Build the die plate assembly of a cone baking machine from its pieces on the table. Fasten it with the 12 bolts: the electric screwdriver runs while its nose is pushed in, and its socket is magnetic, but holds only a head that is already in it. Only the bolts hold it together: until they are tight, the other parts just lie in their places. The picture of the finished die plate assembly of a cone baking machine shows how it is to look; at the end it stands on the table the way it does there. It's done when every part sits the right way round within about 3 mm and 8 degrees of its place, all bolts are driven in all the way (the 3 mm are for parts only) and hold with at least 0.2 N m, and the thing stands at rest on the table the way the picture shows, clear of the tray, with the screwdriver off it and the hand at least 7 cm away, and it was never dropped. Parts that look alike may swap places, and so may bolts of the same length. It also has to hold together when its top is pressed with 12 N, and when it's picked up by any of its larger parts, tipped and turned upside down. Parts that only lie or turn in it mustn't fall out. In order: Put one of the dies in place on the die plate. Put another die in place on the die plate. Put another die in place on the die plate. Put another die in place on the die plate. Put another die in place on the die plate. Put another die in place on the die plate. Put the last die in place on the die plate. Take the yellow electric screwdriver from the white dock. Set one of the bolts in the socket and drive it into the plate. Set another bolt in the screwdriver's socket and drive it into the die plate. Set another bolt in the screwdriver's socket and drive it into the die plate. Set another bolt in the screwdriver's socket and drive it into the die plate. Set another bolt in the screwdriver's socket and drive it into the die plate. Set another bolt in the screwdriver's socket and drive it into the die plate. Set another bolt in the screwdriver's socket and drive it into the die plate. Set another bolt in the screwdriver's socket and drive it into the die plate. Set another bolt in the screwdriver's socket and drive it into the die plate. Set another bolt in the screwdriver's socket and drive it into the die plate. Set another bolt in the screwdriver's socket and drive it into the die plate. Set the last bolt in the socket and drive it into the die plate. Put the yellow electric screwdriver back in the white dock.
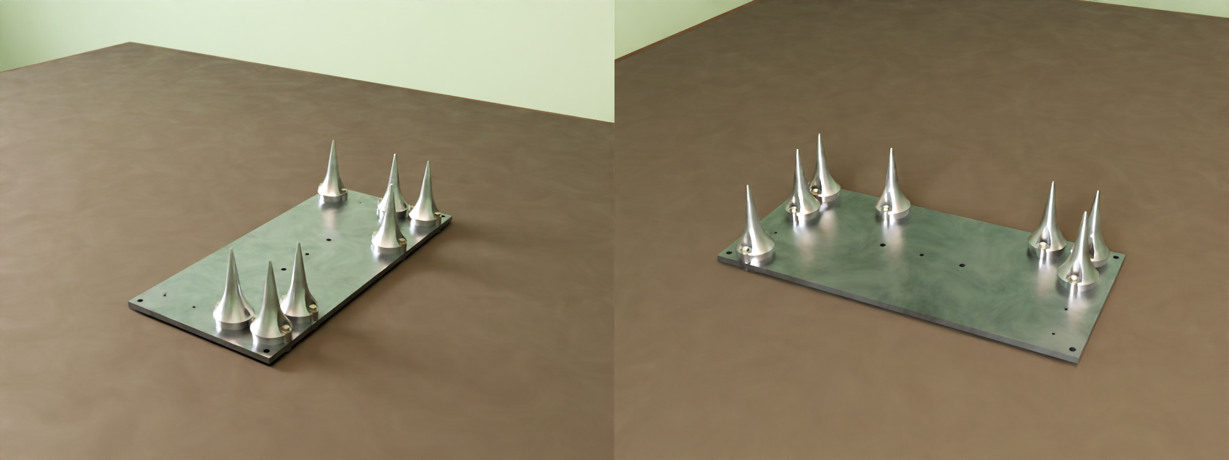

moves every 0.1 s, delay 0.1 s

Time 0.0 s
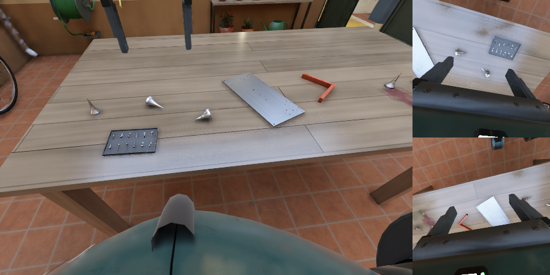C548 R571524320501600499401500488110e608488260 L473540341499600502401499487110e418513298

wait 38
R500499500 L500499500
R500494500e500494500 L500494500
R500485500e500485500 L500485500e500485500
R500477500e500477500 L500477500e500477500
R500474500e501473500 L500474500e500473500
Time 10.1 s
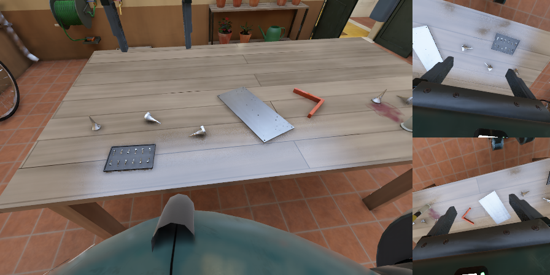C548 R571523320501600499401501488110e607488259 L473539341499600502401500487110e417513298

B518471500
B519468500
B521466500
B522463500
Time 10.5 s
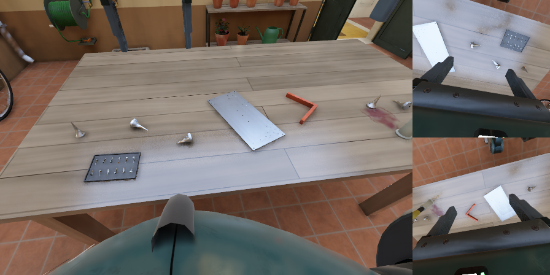C548 R571523320501600499401501488110e606488258 L473539341499600502401500487110e417513297

B523462500
B524461500
B524461500
B524461500
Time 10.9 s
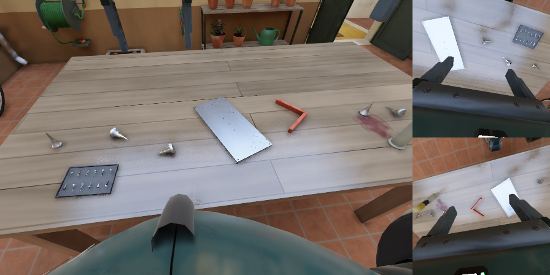C548 R571523320501600499401500488110e606488258 L473539341499600502401499487110e416513297

B523462500
B522463500
B521465500
B520467500
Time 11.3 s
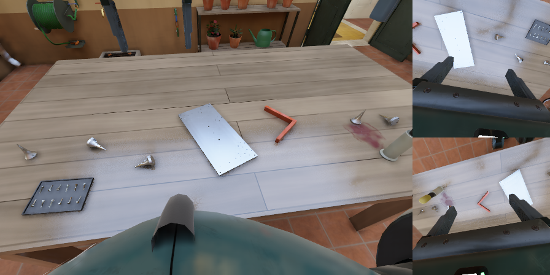C548 R571523320501600499401500488110e606488258 L473539341499600502401499487110e417513297

B518470500
B516474500
B514478500
B512482500
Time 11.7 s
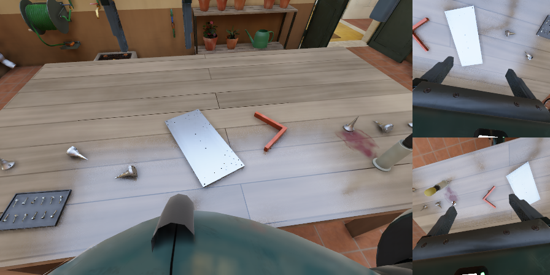C548 R571524320500600499401500488110e607488259 L473539341499600502401499487110e417513297

B509486500
B506490500
hold
hold
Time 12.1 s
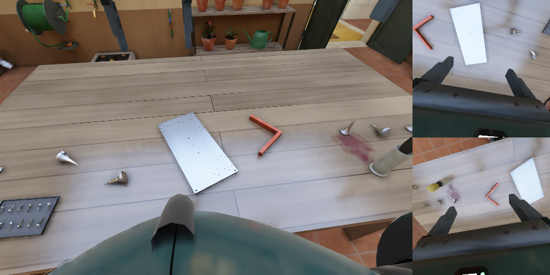C548 R571524320500600499401500488110e608488260 L473539341499600502401499487110e418513298

hold
hold
hold
hold
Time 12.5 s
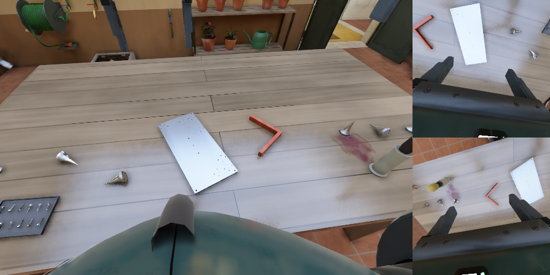C548 R571523320501600499401500488110e608488260 L473539341499600502401499487110e418513298

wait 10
R502500500500501500500
R506501499501504500500
R511503499501506500500
R515504498501509501500e508505490
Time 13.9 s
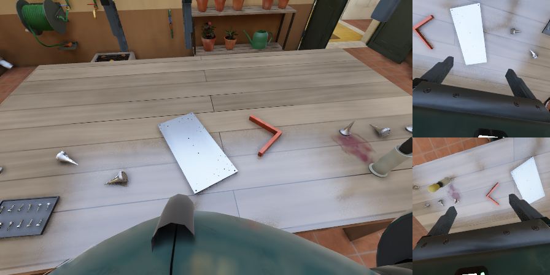C548 R572524320501600499400501491110e608489259 L473539341499600502401499487110e418513298

R519506498502511501500
R523508496502514501500e512510485
R526510496502516502500
R527513495502517503500e514516483
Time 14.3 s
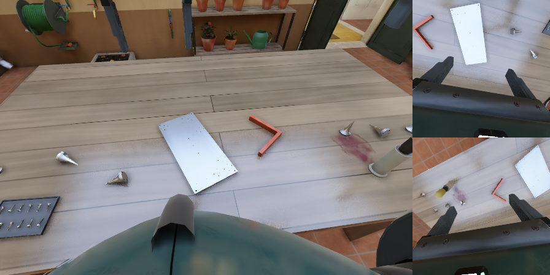C548 R579526318499600502400499506110e613492254 L473540341499600502401499487110e418513298

R527517495502518503500
R526520494501519504500e515521483
R525524494501520504500
R521528495500520505500e516527487
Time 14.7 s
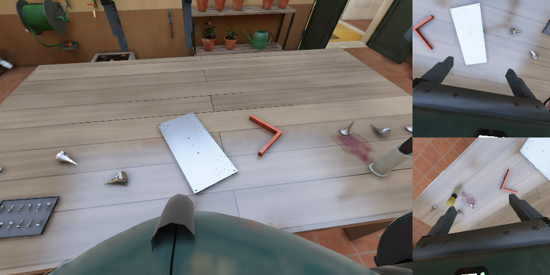C548 R591534315494600505407492535110e621503246 L473539341499600502401500487110e418513298

R516531497499519506500
R511533498499518506500
R505535500499517506500e512535498
R498536503498516506500e511536503
